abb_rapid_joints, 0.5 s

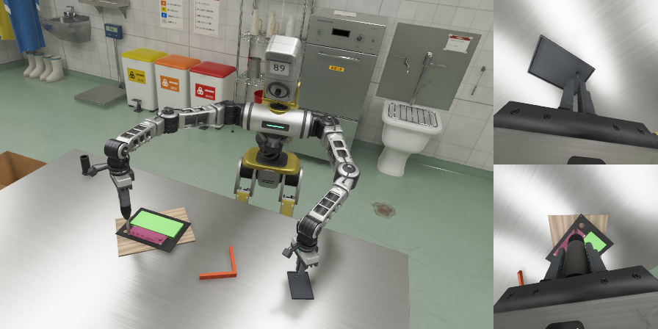R joints 96 46 -95 37 -86 92 -143, 550 -489 187, 1 0 -100, -72 -69 -1, 38. L joints 79 19 -92 48 -95 80 -29, 584 182 41, -1 2 -100, -86 -51 0, 9. Torso joints 366. Base. Camera 1436 53 986, -84 -10 -53, -17 98 9
T_ROB_R: MoveAbsJ [95.8,46.2,-95.3,37.0,-86.5,92.3,-143.1], vmax, fine, tool0;
T_ROB_R: g_MoveTo 37.7;
T_ROB_L: MoveAbsJ [79.0,19.0,-91.7,48.2,-94.8,80.3,-29.2], vmax, fine, tool0;
T_ROB_L: g_MoveTo 9.1;
Set_torso [366.5];
Set_base [0.0,0.0,0.0];

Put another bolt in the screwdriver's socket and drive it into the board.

T_ROB_R: MoveAbsJ [95.3,46.0,-95.4,36.4,-86.4,92.0,-143.3], vmax, fine, tool0;
T_ROB_R: g_MoveTo 27.7;
T_ROB_L: MoveAbsJ [79.0,18.9,-91.7,48.0,-94.8,80.3,-29.3], vmax, fine, tool0;
T_ROB_L: g_MoveTo 9.5;
Set_base [0.0,-0.1,0.0];
